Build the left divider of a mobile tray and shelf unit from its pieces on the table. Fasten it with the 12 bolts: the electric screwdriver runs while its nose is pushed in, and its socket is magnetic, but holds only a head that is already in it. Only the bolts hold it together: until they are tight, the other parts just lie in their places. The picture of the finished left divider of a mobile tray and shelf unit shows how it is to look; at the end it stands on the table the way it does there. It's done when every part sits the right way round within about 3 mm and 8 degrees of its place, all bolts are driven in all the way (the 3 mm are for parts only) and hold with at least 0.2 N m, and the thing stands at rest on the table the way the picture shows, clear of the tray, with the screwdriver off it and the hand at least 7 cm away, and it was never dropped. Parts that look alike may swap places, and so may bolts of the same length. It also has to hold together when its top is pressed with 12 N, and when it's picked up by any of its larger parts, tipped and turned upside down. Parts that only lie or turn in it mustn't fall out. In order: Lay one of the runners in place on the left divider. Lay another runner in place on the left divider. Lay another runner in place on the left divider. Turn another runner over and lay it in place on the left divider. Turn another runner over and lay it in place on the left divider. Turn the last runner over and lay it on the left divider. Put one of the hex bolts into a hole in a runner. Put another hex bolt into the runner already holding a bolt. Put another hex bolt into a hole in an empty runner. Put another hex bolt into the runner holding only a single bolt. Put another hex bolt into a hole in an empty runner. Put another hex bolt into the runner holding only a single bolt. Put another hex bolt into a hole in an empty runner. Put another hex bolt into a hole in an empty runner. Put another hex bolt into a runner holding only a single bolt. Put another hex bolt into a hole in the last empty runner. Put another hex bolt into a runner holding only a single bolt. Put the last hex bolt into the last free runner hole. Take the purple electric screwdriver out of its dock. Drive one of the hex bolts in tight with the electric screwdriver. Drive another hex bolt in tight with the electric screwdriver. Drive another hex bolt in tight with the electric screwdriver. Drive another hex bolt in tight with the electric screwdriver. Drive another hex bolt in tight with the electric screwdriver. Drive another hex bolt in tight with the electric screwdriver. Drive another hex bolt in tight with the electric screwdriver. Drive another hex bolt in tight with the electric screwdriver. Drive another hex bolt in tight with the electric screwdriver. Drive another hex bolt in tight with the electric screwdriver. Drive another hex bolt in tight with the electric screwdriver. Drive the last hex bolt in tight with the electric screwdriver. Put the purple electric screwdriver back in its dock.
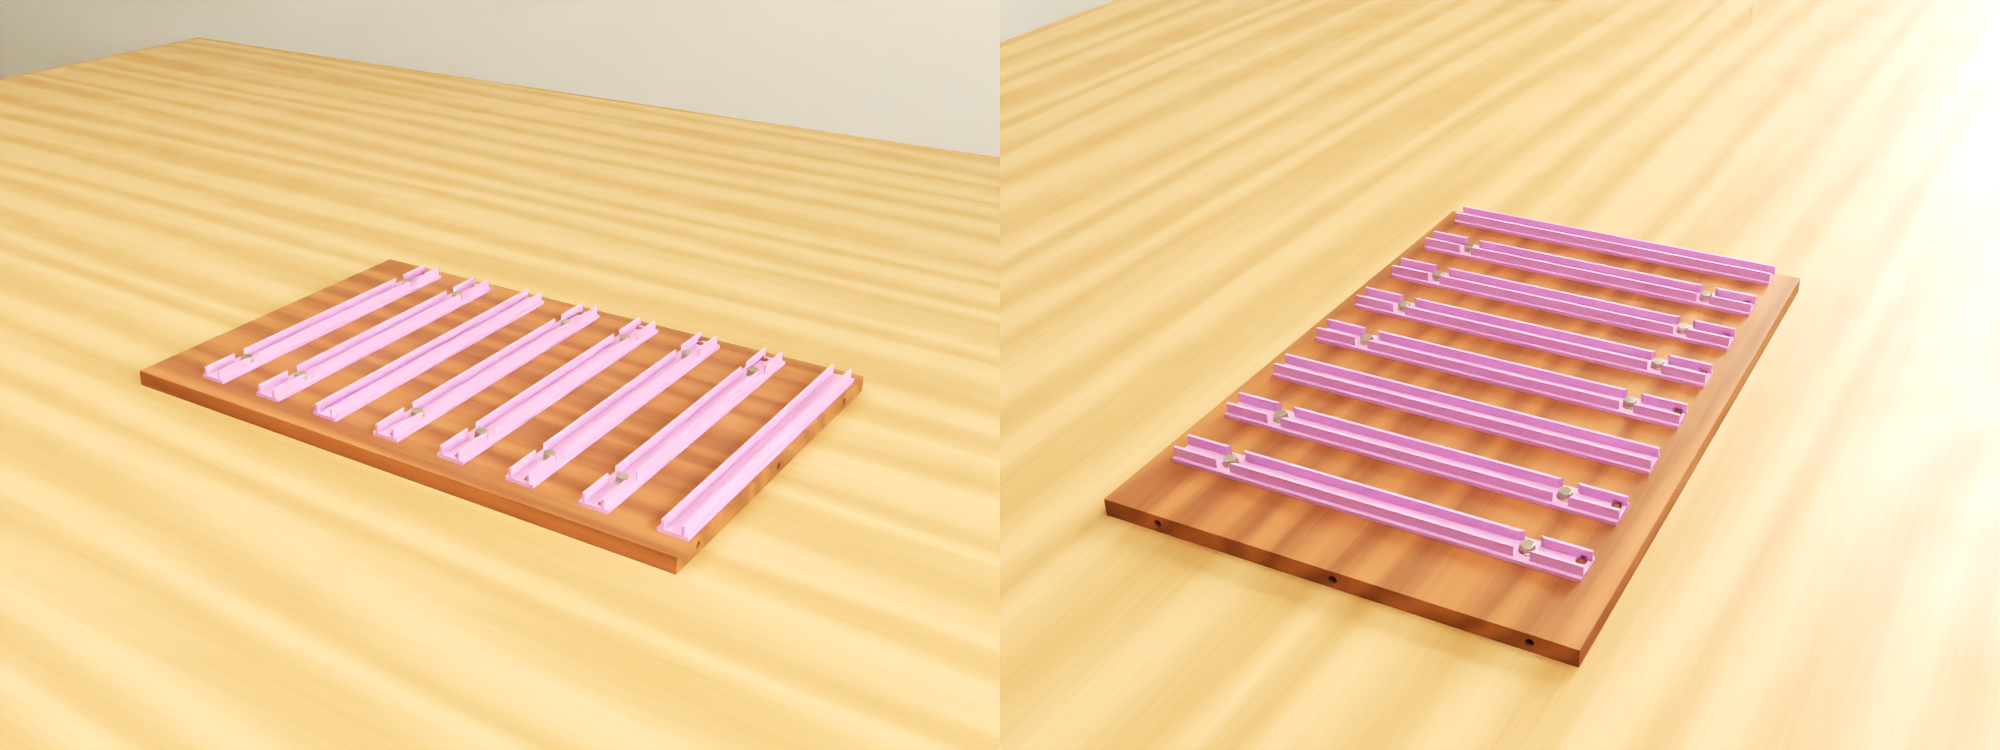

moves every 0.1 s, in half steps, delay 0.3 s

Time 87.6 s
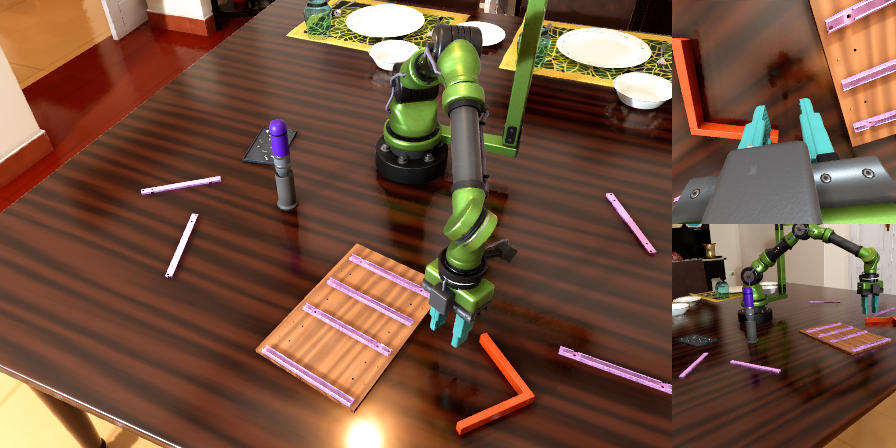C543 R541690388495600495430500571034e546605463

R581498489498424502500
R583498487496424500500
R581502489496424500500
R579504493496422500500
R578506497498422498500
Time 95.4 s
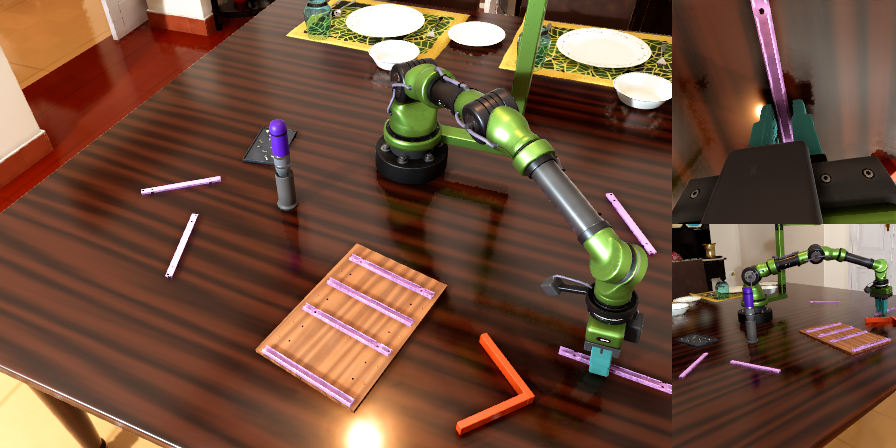C543 R601705381513599493454500411020e561630453

hold
R500502500500500500495
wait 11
R500496500
R500490502
R494480504
R484470505
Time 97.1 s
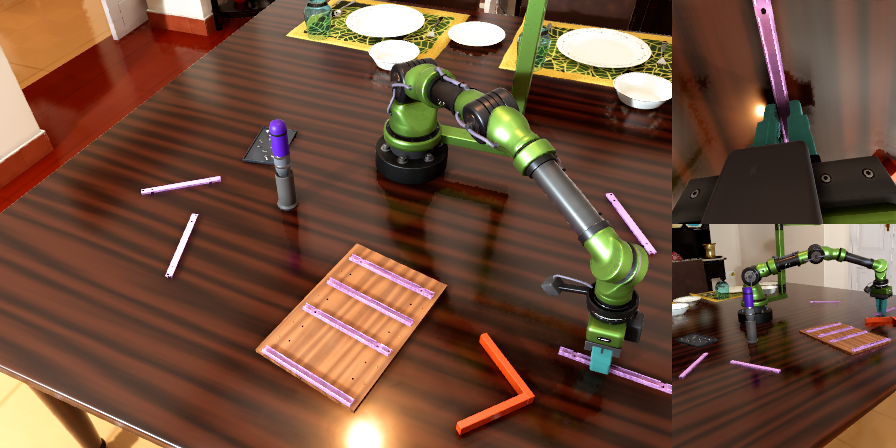C543 R602705381513599493454500411013e561630453

R467464512500502498500
R448464523
R432472534500504500500
R421482541
R415488547502504500500
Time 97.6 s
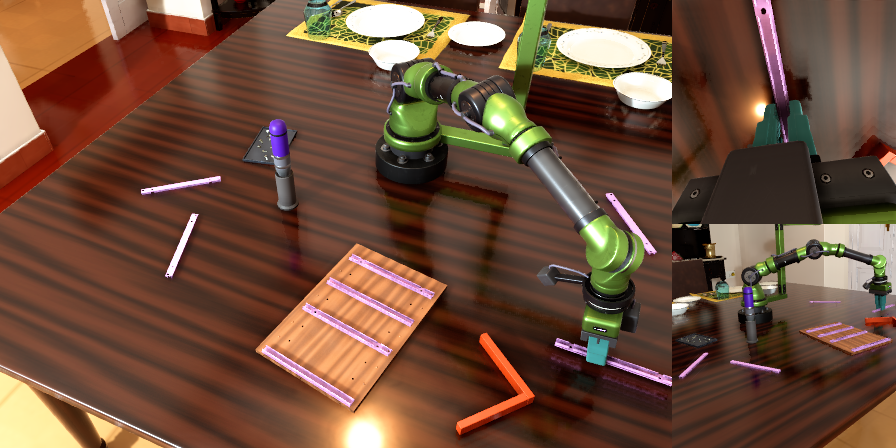C543 R598699383514599493453500412013e558623455

R413490551502504500500
R409492550502504502500
R403494548502504502500
R399498548502504500500
R401500548500504500500
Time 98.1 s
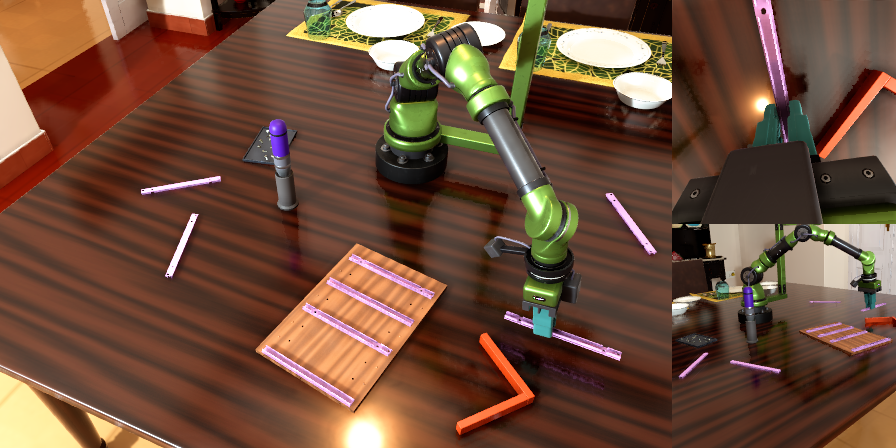C543 R577694394514599492450500413013e543604463

R403500548500504500500
R403498546502504502500
R403500544502504500500
R405504542500504500500
R405508544500504500500
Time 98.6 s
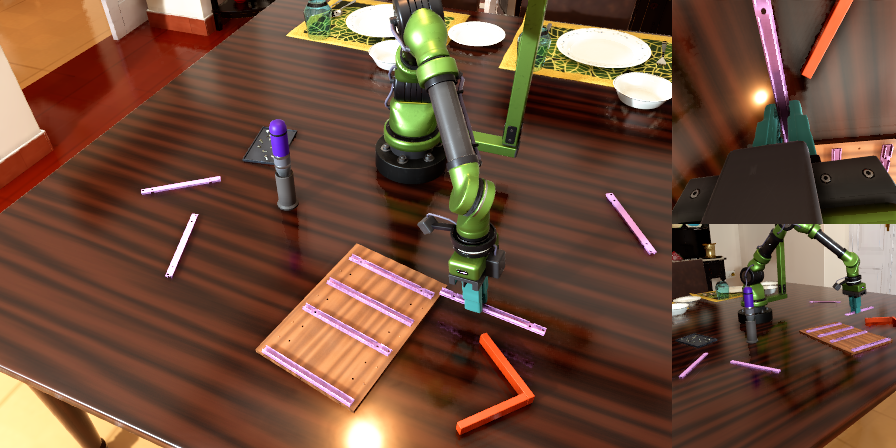C543 R551694406513599491447500415013e530593474

R403510544502504502500
R407512544502504502500
R413514545500504500500
R427518540500504500500
R446522531
